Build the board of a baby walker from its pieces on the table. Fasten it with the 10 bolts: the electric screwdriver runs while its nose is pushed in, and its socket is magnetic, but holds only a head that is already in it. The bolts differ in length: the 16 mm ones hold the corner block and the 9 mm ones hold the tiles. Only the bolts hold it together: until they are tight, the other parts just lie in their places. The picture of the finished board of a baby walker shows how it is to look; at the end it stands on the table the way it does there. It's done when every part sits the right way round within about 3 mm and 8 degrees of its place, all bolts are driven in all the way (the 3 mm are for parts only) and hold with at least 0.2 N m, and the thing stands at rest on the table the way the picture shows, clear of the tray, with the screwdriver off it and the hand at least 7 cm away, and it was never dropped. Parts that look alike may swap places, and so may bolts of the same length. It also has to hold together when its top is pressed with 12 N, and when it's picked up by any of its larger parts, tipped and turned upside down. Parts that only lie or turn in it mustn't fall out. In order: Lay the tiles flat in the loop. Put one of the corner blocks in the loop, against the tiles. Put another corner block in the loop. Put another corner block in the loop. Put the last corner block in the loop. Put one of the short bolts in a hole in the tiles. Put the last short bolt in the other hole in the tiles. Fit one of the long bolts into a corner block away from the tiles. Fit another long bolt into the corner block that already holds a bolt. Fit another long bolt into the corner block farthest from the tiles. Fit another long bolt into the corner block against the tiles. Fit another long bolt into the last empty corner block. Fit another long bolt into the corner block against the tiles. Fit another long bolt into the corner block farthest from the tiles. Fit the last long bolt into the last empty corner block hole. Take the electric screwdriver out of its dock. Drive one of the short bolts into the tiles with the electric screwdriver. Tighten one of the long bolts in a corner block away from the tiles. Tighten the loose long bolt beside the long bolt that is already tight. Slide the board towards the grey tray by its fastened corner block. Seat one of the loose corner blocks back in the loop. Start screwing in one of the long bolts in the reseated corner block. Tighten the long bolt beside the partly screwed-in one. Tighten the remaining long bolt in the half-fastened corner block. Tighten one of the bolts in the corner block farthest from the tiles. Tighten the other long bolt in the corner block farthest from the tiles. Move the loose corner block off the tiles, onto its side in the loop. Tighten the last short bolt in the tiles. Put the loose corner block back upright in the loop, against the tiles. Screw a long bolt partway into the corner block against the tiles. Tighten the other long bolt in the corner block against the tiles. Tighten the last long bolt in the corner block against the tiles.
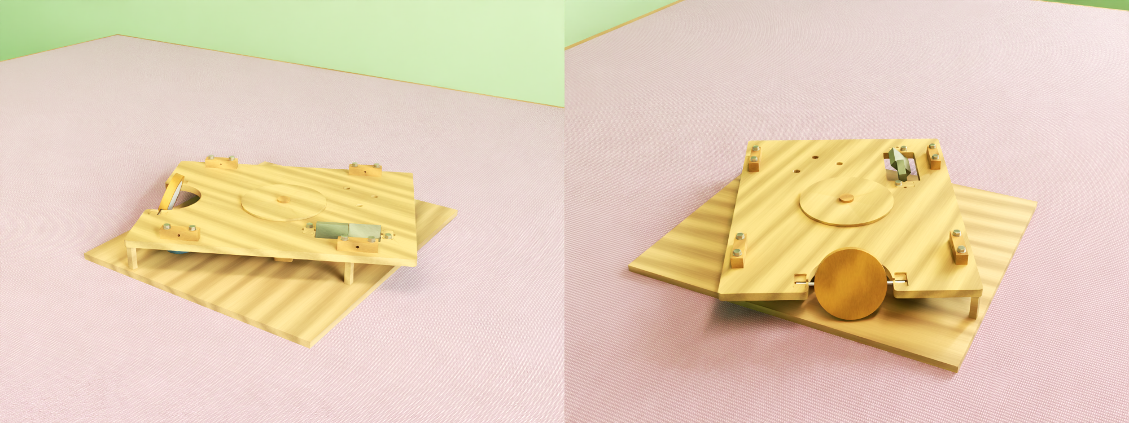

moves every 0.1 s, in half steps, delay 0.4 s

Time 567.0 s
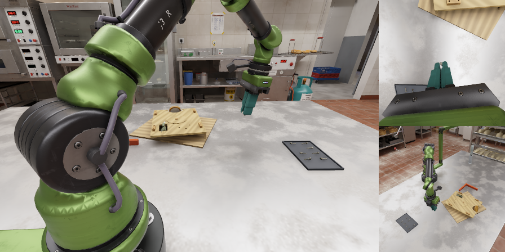C526 R540559389481598502476493597006e499477335

R437518507483490533500
R456514503487494523500
R475510501494496513500
R489504501497498506500
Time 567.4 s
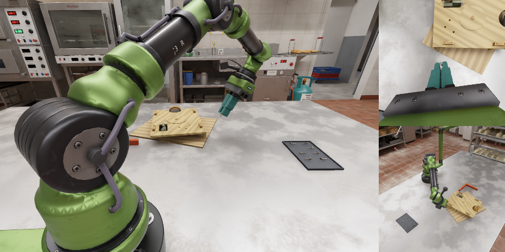C526 R522562393448584485467497594006e505492344

hold
hold
hold
hold
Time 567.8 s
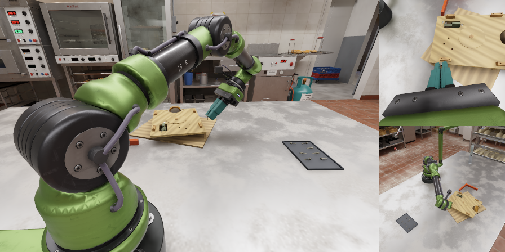C526 R512565394435572474462499592006e506501348

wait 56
R499502499
R494502497
R490502496
R490504496
R490504496
R490504496
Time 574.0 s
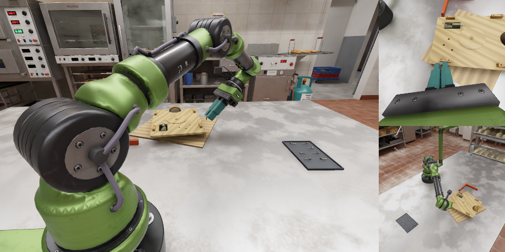C526 R511565394435571474462499592006e506502349

R488504495
R488504495
R490506496
R493508496
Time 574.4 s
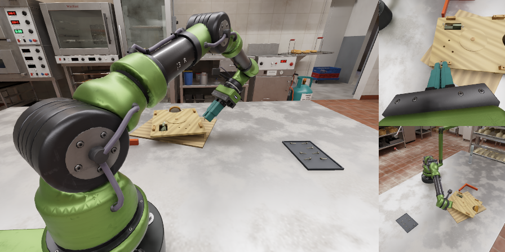C526 R509566393435571474462499592006e505499348

R496508499
R497506500
R500504500
hold
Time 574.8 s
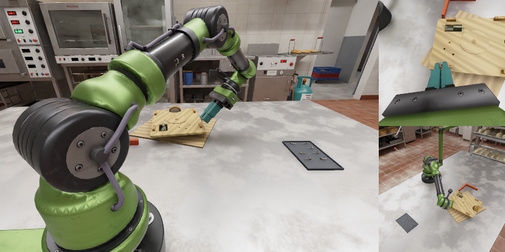C526 R507567393435571474462499592006e504497348

R500502500
R500504500
R499504499
R499504499
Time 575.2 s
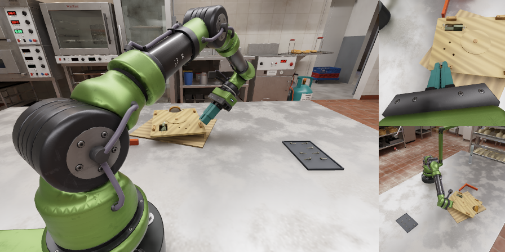C526 R506568392435571474462499592006e503497348

hold
R501504499
R503506500
R500500500
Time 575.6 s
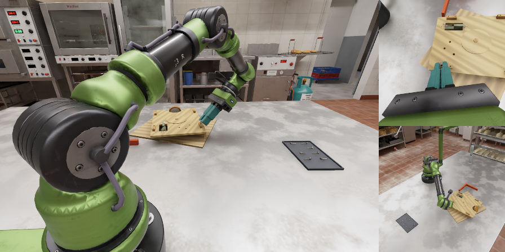C526 R506569392435571474462499592006e503497348

hold
hold
hold
hold
